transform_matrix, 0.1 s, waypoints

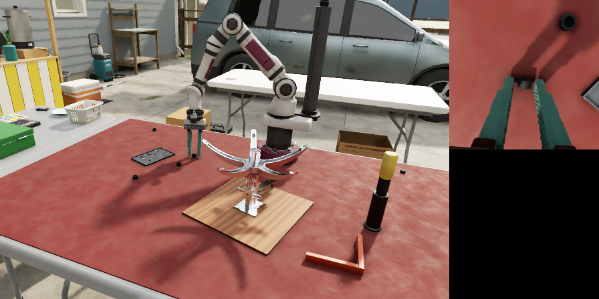R 151 -308 21, 15 5 -99, 28 -96 0, 26. Camera 1217 218 557, -86 -32 -40, -36 93 3
matrix: 0.948 0.280 0.153 0.151 0.276 -0.960 0.048 -0.308 0.160 -0.003 -0.987 0.021; gripper: 0.026

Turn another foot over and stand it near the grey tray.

matrix: 0.928 0.281 0.245 0.150 0.270 -0.960 0.078 -0.309 0.257 -0.006 -0.966 0.020
